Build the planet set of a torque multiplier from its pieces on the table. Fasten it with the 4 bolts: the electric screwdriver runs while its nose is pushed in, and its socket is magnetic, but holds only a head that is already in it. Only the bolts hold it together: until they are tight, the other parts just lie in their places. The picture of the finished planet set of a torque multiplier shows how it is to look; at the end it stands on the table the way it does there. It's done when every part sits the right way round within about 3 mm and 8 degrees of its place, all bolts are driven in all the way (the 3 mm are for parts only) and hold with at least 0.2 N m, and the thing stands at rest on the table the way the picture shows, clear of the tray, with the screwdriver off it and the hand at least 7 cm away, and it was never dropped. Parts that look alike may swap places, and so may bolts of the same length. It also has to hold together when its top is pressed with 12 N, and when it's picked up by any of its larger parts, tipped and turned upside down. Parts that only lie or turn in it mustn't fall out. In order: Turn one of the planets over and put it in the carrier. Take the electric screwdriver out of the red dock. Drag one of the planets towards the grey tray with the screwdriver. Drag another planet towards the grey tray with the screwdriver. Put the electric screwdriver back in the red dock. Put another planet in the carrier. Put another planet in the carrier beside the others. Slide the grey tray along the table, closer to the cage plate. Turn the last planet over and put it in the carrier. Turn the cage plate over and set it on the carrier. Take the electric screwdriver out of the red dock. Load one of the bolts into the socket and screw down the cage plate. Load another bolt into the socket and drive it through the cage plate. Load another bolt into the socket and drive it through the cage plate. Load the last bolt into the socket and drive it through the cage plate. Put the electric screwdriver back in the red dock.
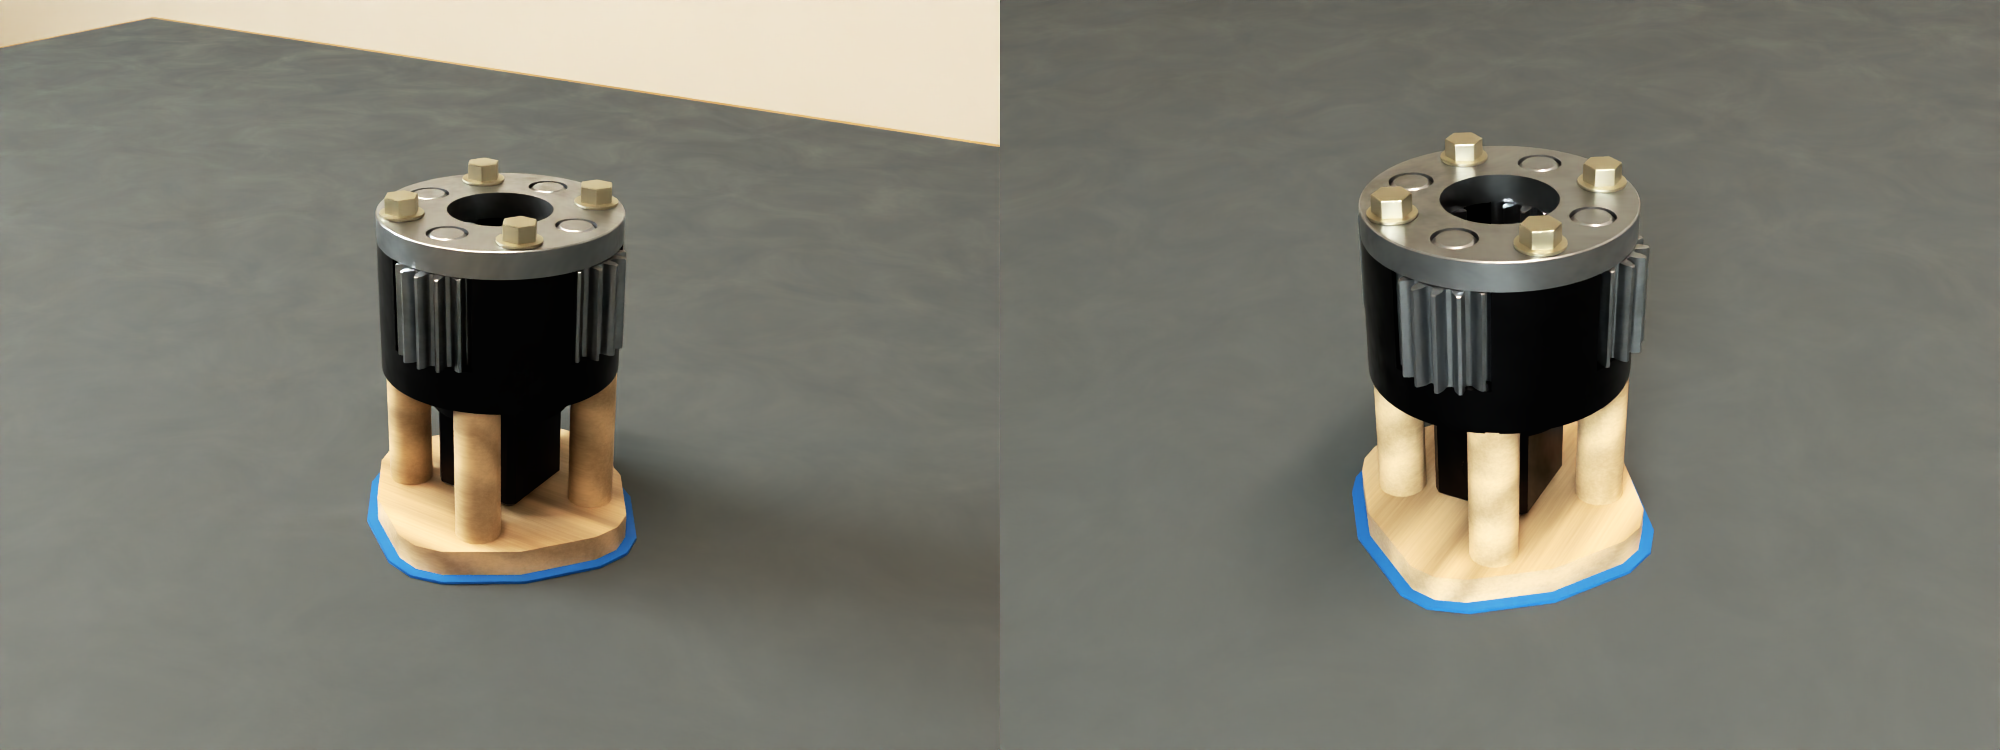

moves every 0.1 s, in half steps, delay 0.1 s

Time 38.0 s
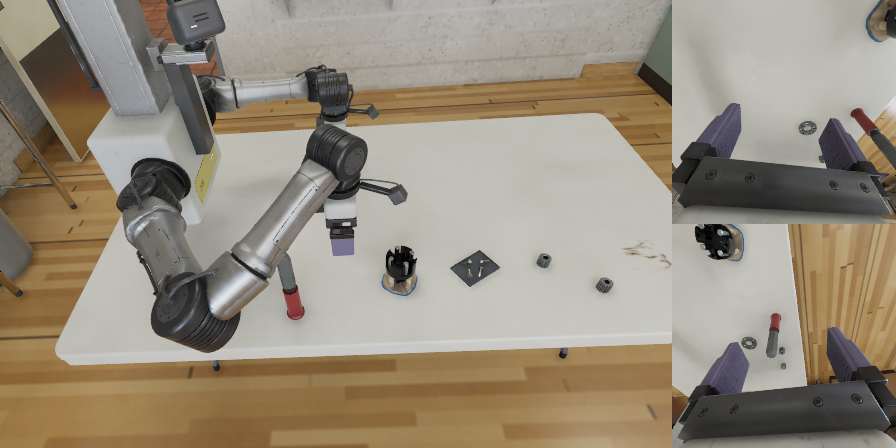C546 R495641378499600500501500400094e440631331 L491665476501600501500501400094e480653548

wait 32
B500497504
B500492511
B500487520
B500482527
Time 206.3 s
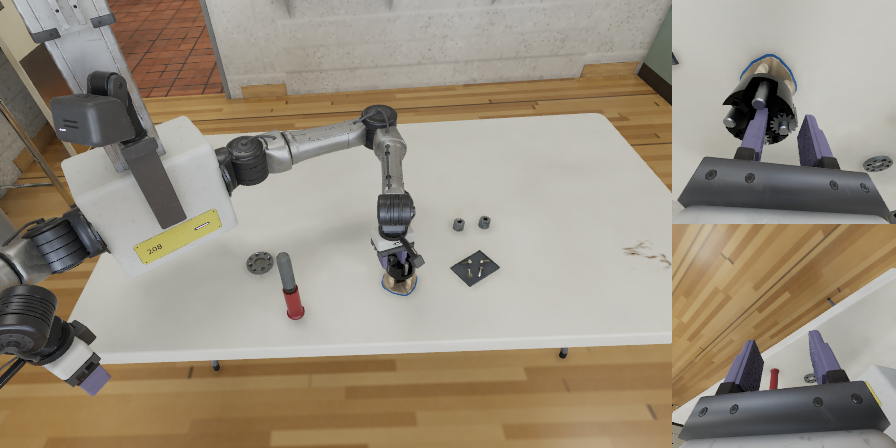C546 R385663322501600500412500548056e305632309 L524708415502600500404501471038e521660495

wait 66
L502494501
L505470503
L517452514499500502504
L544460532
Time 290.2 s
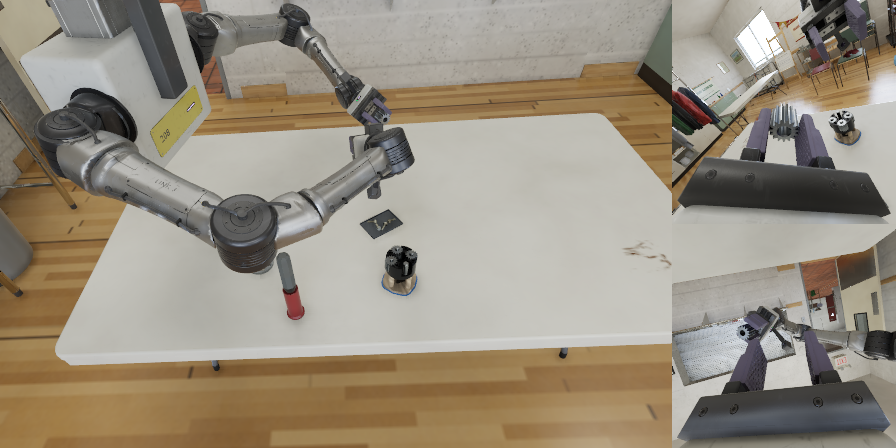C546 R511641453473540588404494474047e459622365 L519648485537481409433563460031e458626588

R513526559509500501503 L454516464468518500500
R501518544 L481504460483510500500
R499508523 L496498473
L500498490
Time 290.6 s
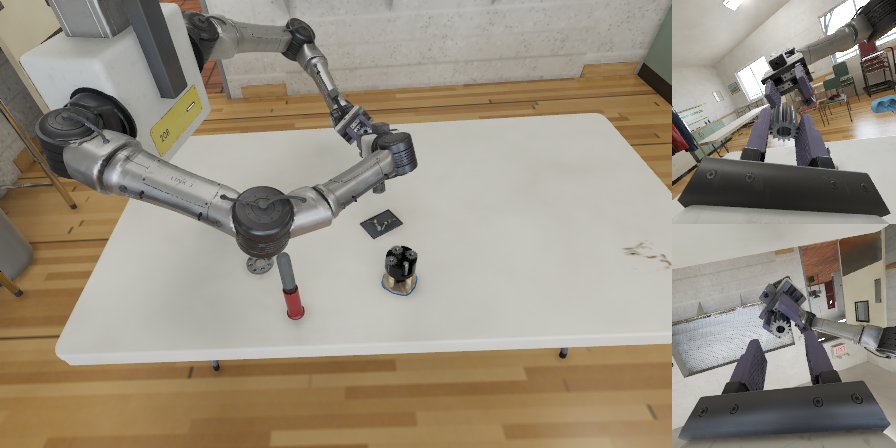C546 R513646465473535590404494473047e461626373 L510651477526463411428554456031e461633582

R499500502500502500503 L500500500500500500500
R500500500500500500496
hold
hold
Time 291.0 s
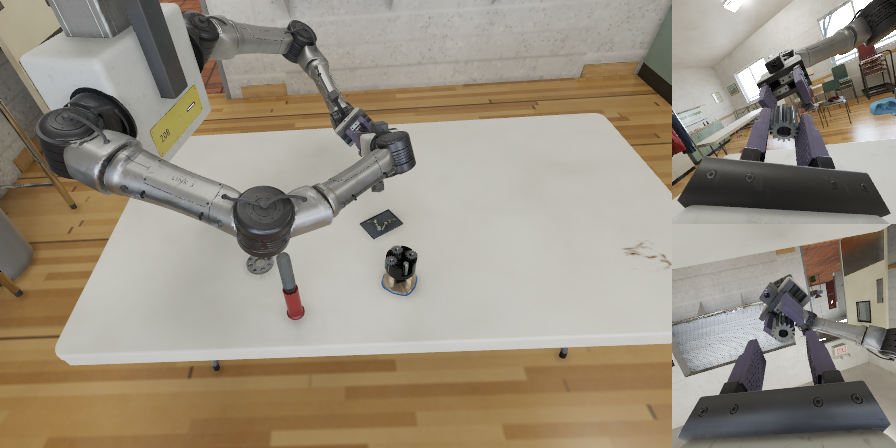C546 R512646465473535590404494473046e461626373 L510651477526463411428554457031e461633582

R500500500
hold
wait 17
R498504511
R495510525
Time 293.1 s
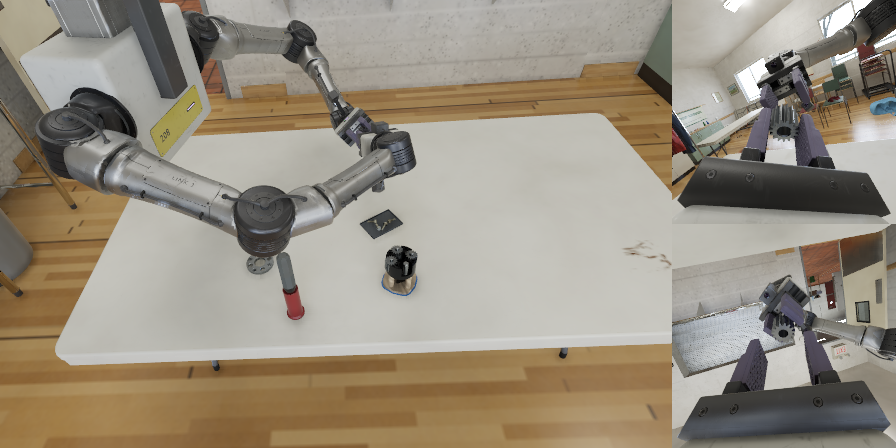C546 R512646465473535590404494473046e461626373 L510651477526464411428554457031e461633582

R493514532
R494512527
R494510523
R494508520
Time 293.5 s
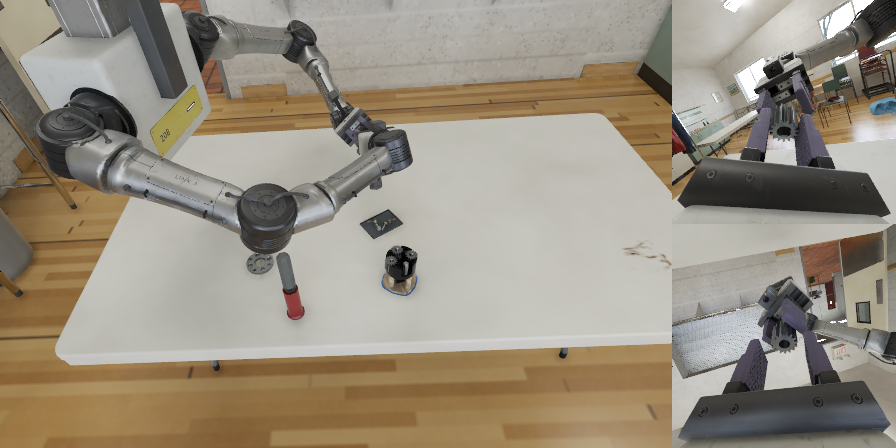C546 R511649471473535590404494473046e462628377 L510651477526464411428554457031e461633582

R495504514
hold
R500500500
R501500498500500500474
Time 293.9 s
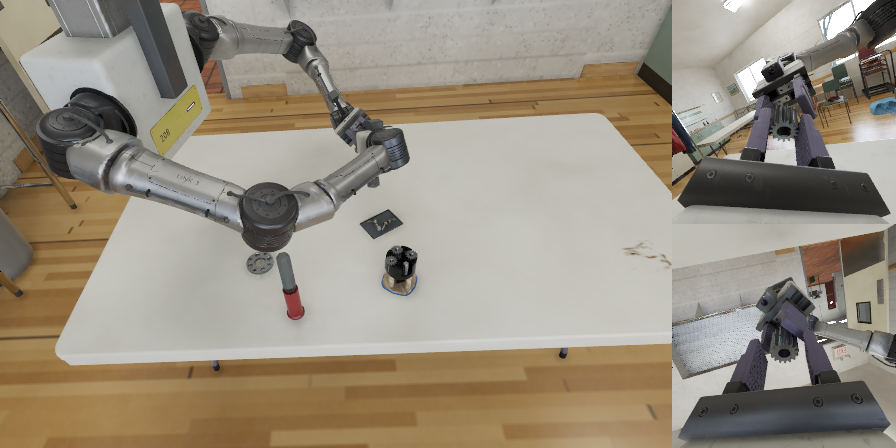C546 R510650473473535590404494473046e462629378 L510651477526464411428554457031e461633582

hold
hold
hold
hold
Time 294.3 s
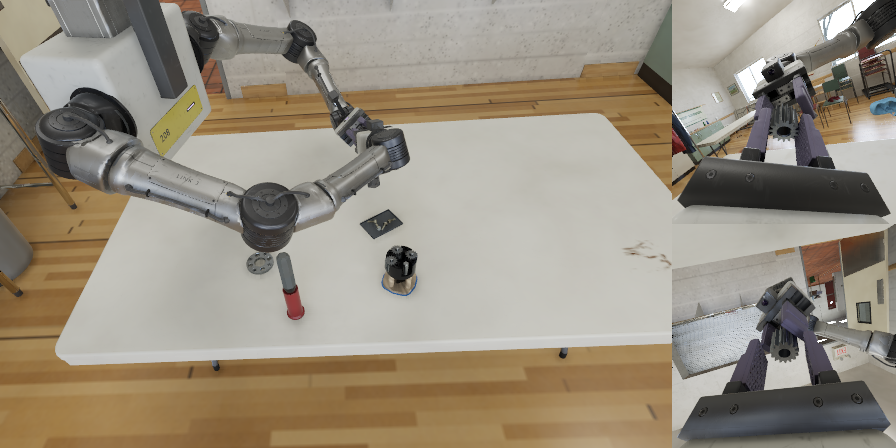C546 R510650473473535590404494473039e462629378 L510651477526464411428554457031e461633582

hold
hold
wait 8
L500500500500500500515
hold
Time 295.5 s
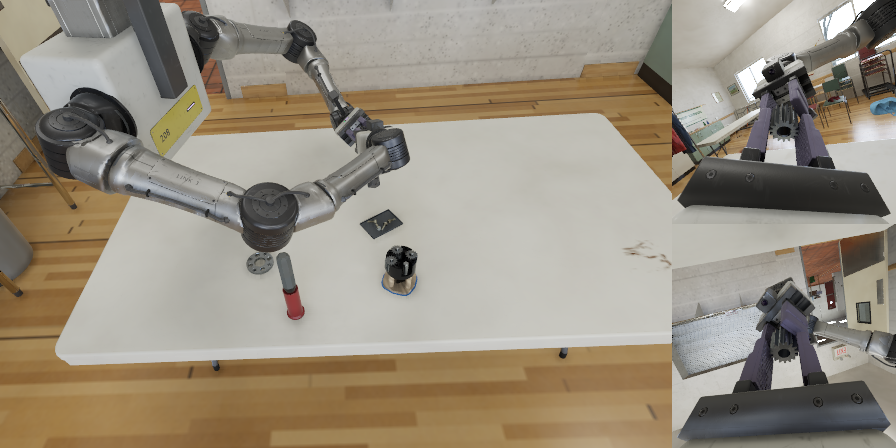C546 R510650473473535590404494473031e462629378 L510651477527464411428554456031e461633582

hold
hold
hold
hold
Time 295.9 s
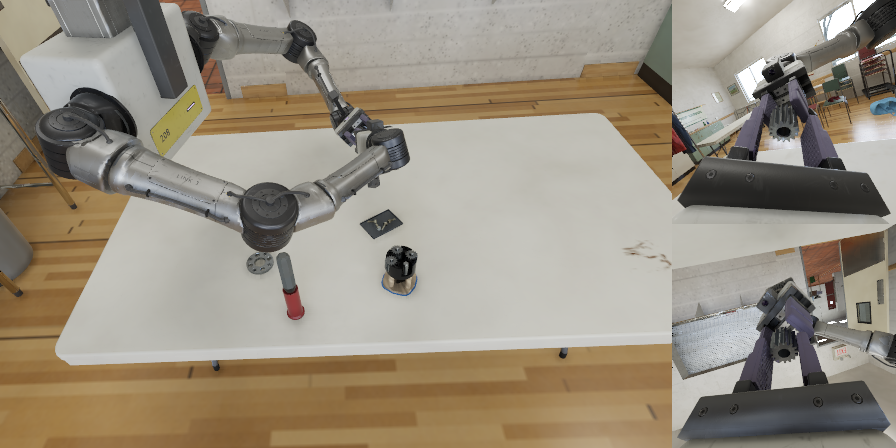C546 R510650473473535590404494473031e462629378 L510651477527464411428554456046e461633582

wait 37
R503498492 L494506505502502501504
R508494474499500497500 L484524516508504506500
R515498452496496488500e497482476 L474542502518506512500
R521514437489490473500 L465558462528508519500
R527530429484484460500 L462564428533510522507
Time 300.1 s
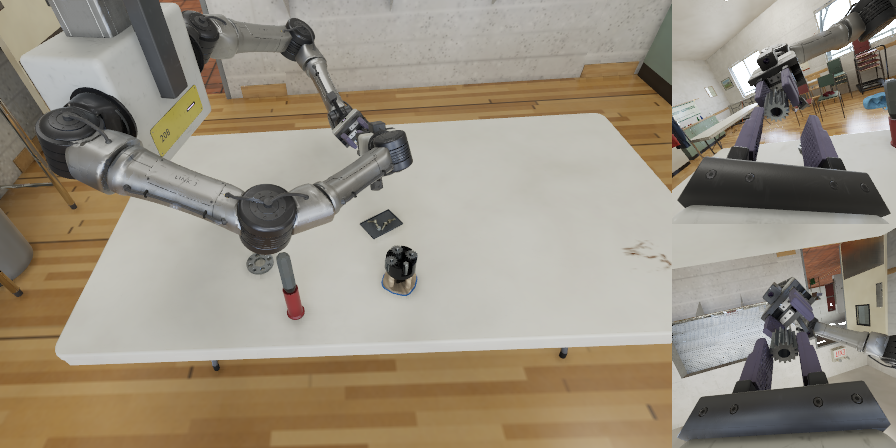C546 R512650467473539588404500471031e461626374 L506658477526474407423553464050e460632583

R525536428480478455500 L456568415538510523500
R522536435478474454500 L450564420539510521503
R521538444477472455500 L444564426539510521500
R520536449478472458500 L440566432539508521504
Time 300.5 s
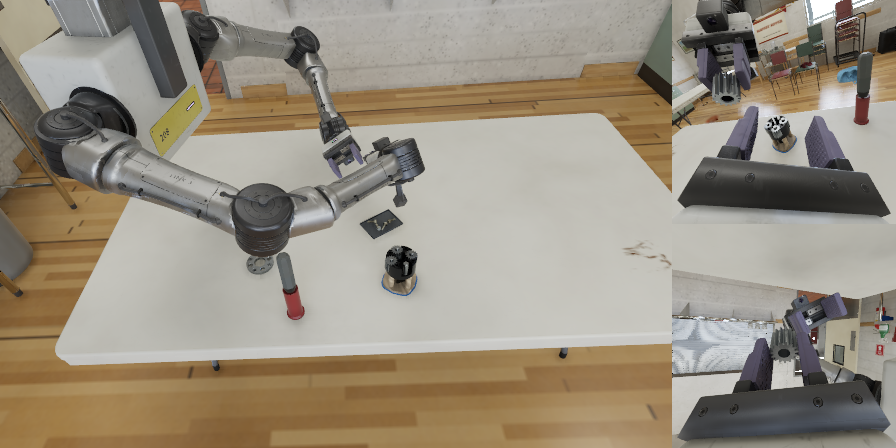C546 R518659451476562575417528451031e461623371 L495674457519508402412545486057e464639575

R521534451478470458500e505478496 L435566439540510520500
R519534450476466460500 L431566446541510518504e459596458
R521530451477464463500 L430562450543508515500
R518530452475464466500 L426562452546508514505
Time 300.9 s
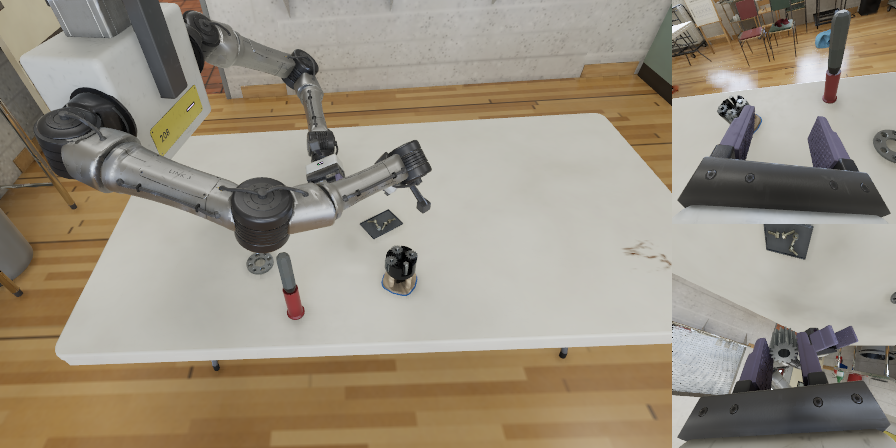C546 R522665441481578560439539431031e462619371 L482686446511535407406535502065e457658566

R515532452474462468500 L424560456546506514500
R515530452473460469500 L422558462550506512505
R515532450473458472500 L414556466553506512500
R514536447474458475500 L410550473555506508506
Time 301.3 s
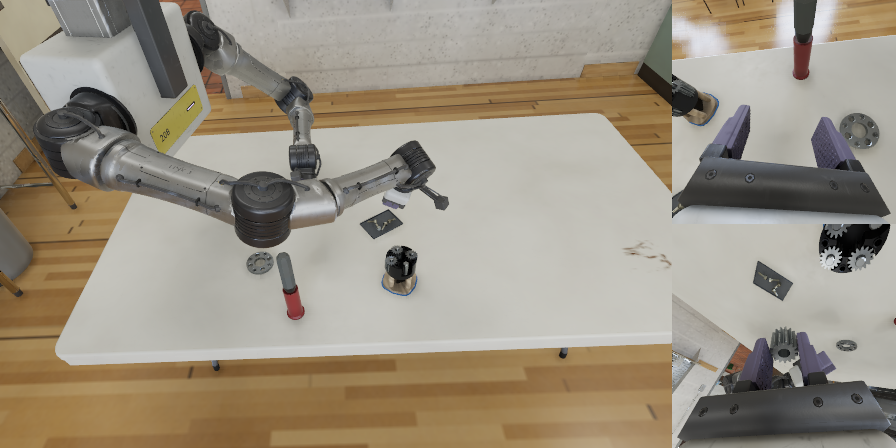C546 R525672431487591539472534410031e463616371 L465699437501566425404522517075e456670550

R517534444472456476500e503488502 L404546481560504507500
R518536442470456480500 L403538490565502503507
R520540439471456483500 L403528500570500499500
R517548444473460486500 L411526510568500496505
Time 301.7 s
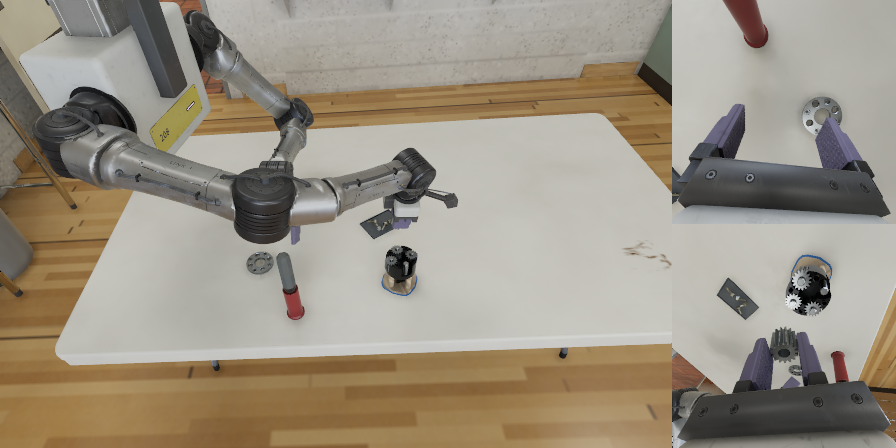C546 R530682417494599512513513402031e463615372 L442708433497594467404506526088e456677527

R514552454478468490500 L427538516559498494500
R511550469485478494500 L450554517544496496500
R509542487492490497500 L478562511523498499500
R506528499 L496550507
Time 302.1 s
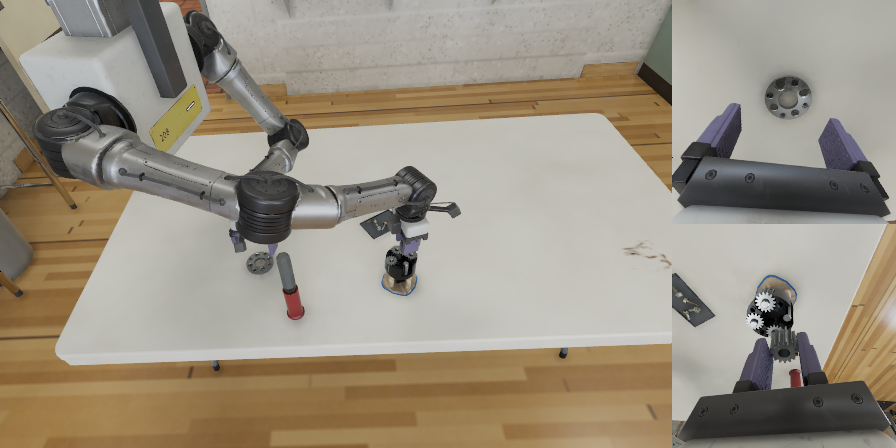C546 R532692409498600500530500405031e464620376 L431718435500600498403500525094e451680514

R503512502 L502526504
R500502500
hold
hold
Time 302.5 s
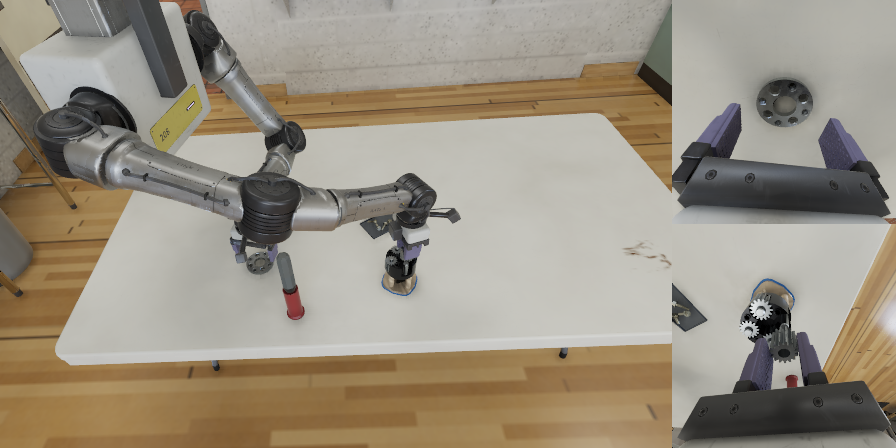C546 R532694410499600500530500405031e463621376 L431722436500600499403500525094e450681515

hold
hold
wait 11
R500506500
R500520500
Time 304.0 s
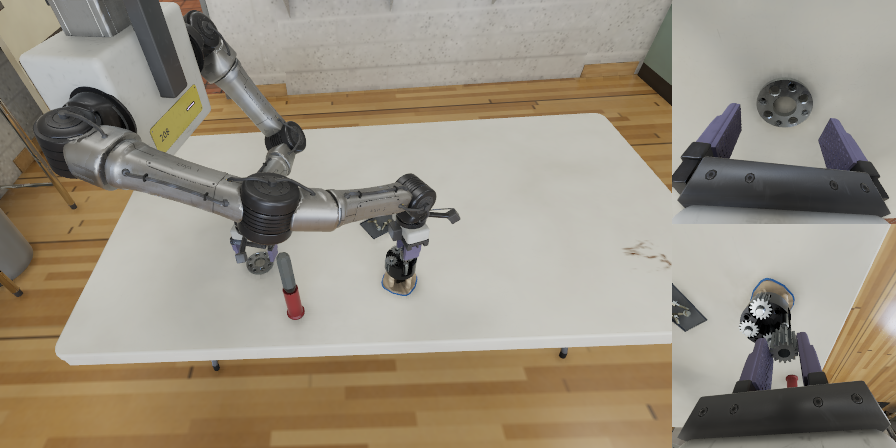C546 R532694410498600500530500404031e463622376 L431722436500600499403500526094e450681515

R500530500
R501528498
R501526498
R501530498
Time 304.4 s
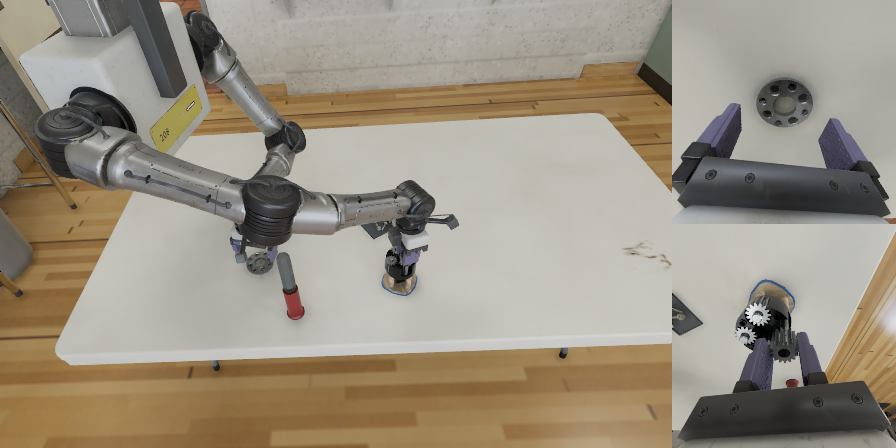C546 R532700409498600500530500404031e463626379 L431722436500600499403500526094e450681515

R498534499
R498534499e500514517
R498528499
hold
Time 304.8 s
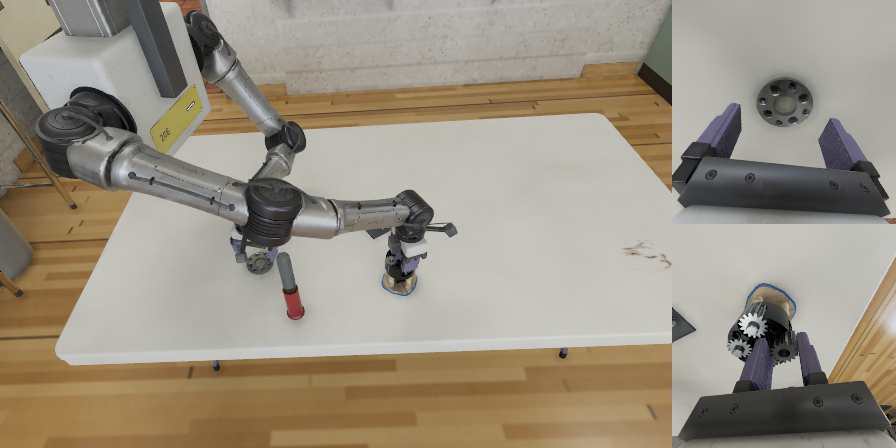C546 R532707409499600500530500404031e463629383 L431722436500600499403500526094e450681515

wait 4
R498500499500500500515
R498500499500500500507
hold
hold
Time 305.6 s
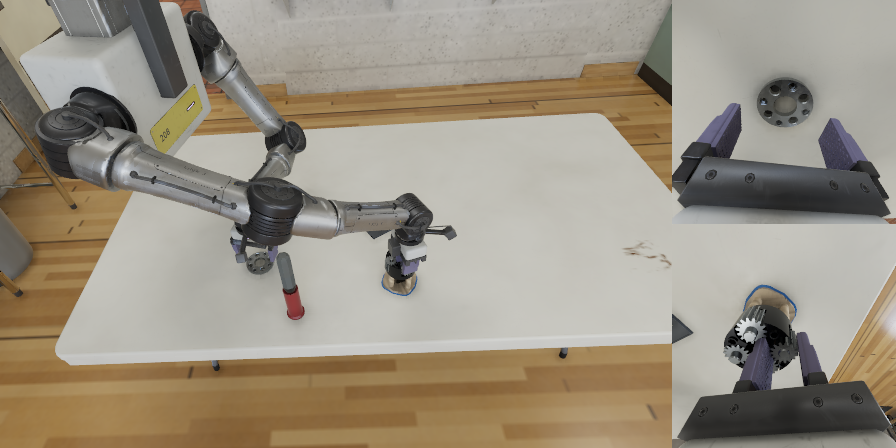C546 R532708409499600500529500404034e463629383 L431722436500600499403500526094e450681515

hold
hold
hold
hold
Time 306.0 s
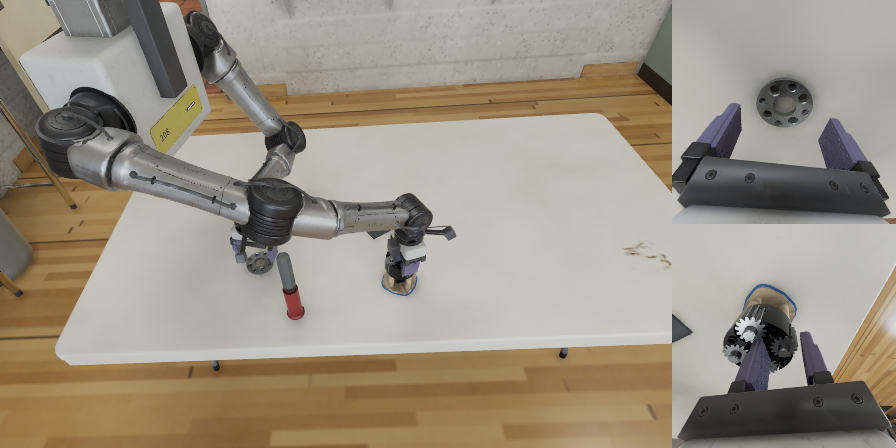C546 R532708409499600500530500404038e463629383 L431722436500600499403500526094e450681515

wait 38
L500504500
L499524502
L499542504
L499542504
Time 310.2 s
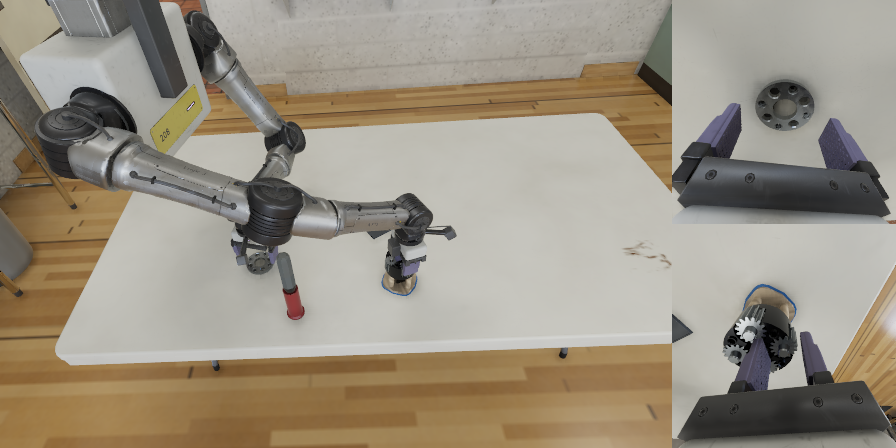C546 R532708409499600500530500404038e463629383 L431727436500600499403500526094e449681515

L501536503
L499530502
L499524502
hold
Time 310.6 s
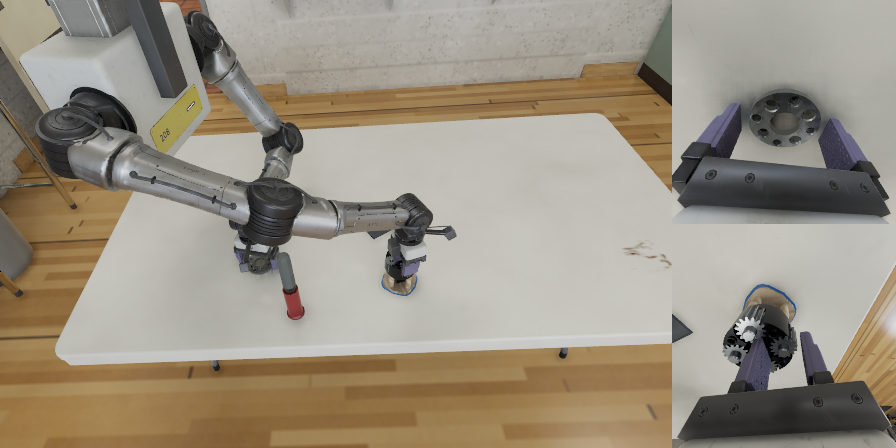C546 R532708409499600500529500404038e463629383 L431733437500600499403500526094e447682516

L500502500
L500500500500500500474
hold
hold
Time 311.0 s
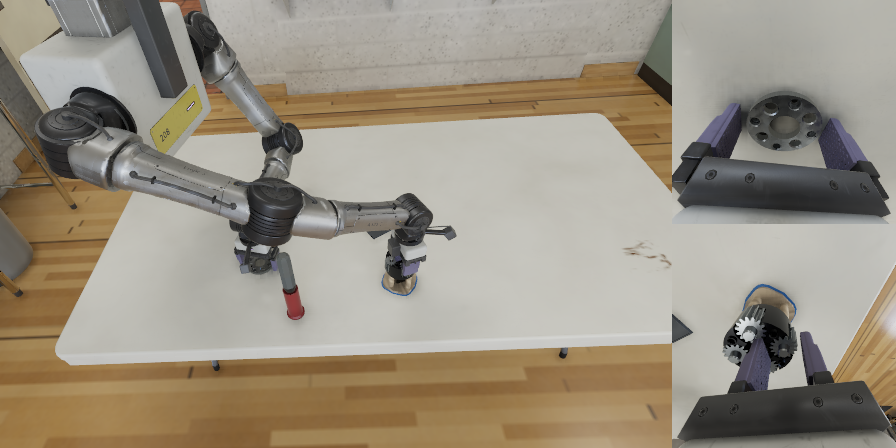C546 R532708409499600500529500404038e463629383 L431734437500600499403500526083e447682516

hold
hold
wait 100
R500496500 L501490498
R498480499 L502462497499498497500
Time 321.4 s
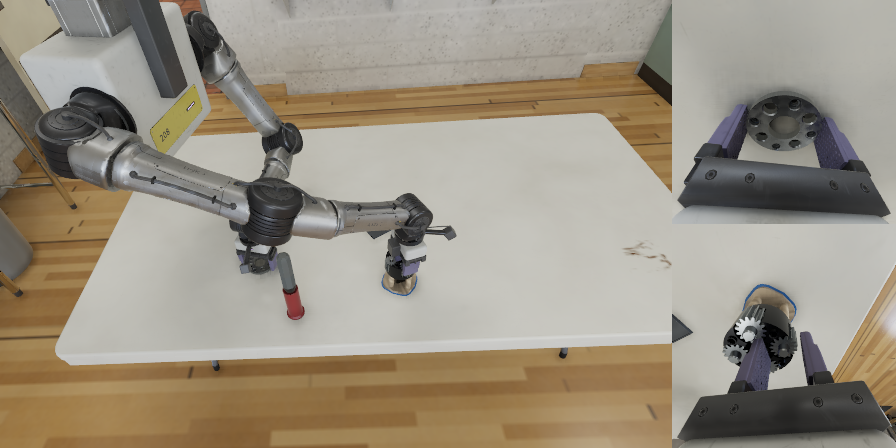C546 R532708409499600500530500404038e463629382 L431734437500600499403500526080e447682516

R497460498503496502506 L514434493495494494500e523488499
R490444493514486507500 L546426483485482483500
R481438492523476513513 L576432474476472472500
R472438491532470514500 L592444468469466464500
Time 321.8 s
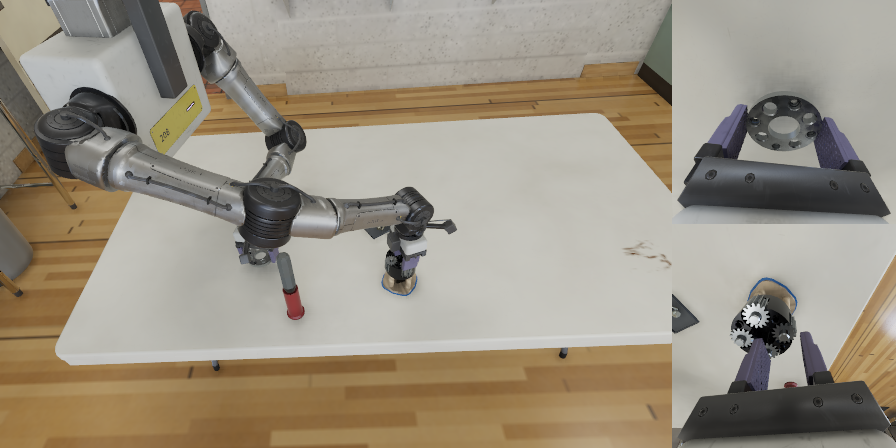C546 R531699409495600506536508407039e462624374 L437721435510599492402511516080e452680517

R468444493536466515514 L600450466464466461500
R470448491539466514500 L600450466462468460500
R473450494541466511507 L600444471461472461500
R475454495542468509500 L596440473459476460500e518488517
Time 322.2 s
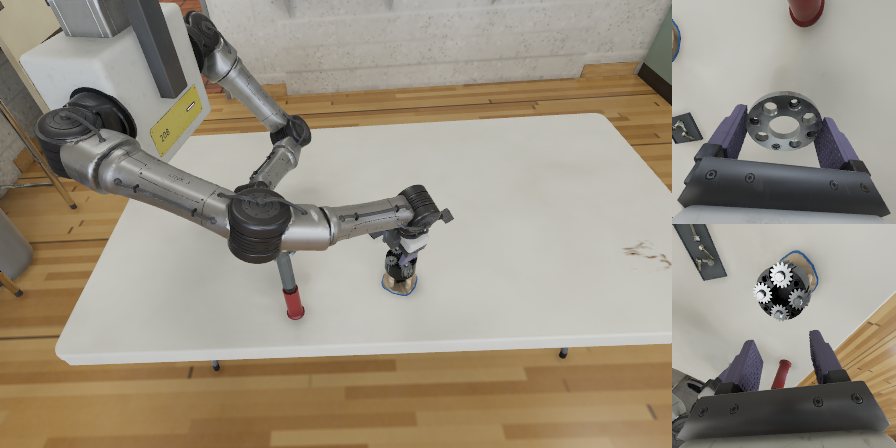C546 R524685406479592532557538427065e459623365 L461708427545585471411541482080e455678519

R475456495543470508507 L592436478458480459500
R472458495544470506500e489504480 L590428481455484460500
R471456493544472503506 L588420485453488459500
R471454493545474501500 L581412485453494456500e516484523
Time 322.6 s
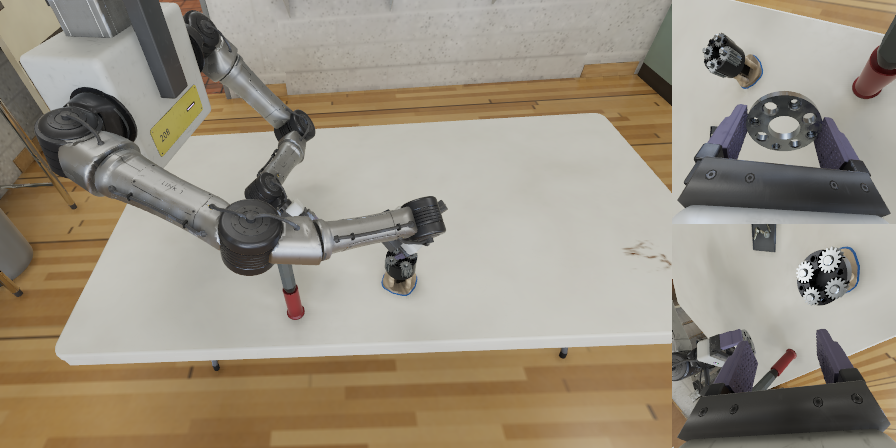C546 R518677405467579551567558454076e456624360 L478695424568559457427554458080e459675523

R471454490546476500507 L573406484451498455500
R469454489547478498500 L563404489450506452500
R465450488547478498506 L549406495453514449500e512486532
R459446489548480496500 L534410499458524445500
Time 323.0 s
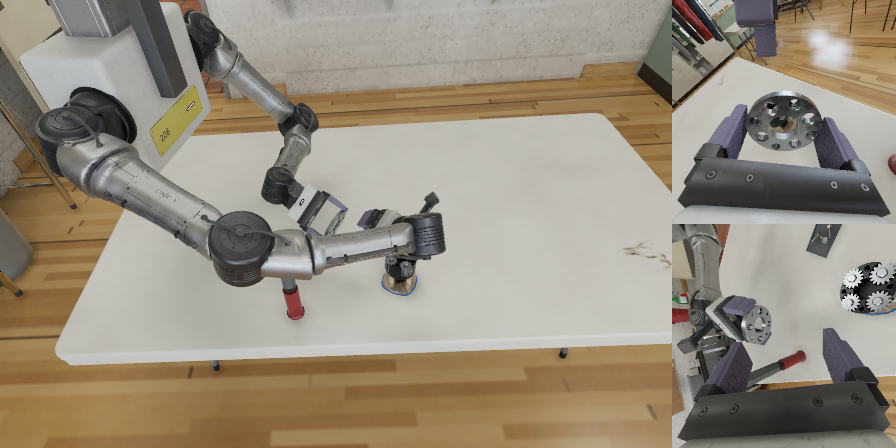C546 R512667403457559569573567488089e452627355 L493675421581515443446557438080e461672529

R456444497545484494503 L519422496463532444500e515482535
R457458510534490496500 L503448492475540444500
R462476520520494499500 L494472484488540451500
R475494526510498500500 L502488472496528466500
